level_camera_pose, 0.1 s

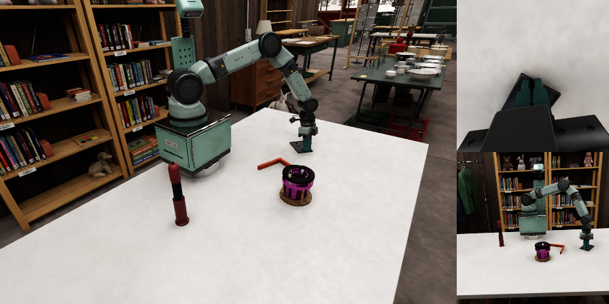R 376 608 1083, 10 99 -8, -65 0 -76, 8. Camera 628, -1 50 87, 100 3 0
R594652521510599492435500424008

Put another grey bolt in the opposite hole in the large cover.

R594651521510599492435500424000
